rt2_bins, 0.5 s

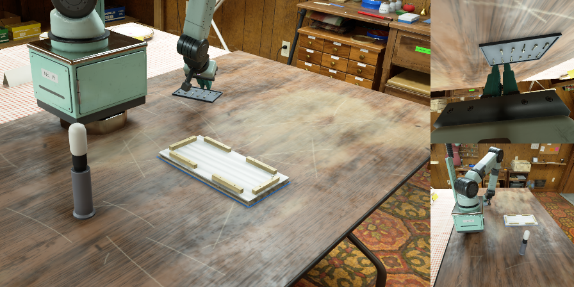R 109 371 54, -28 60 -75, -91 -41 1, 11. Camera 1155 -823 655, -57 68 -46, 75 66 5

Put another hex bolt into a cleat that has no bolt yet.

0 127 129 114 128 128 130 226
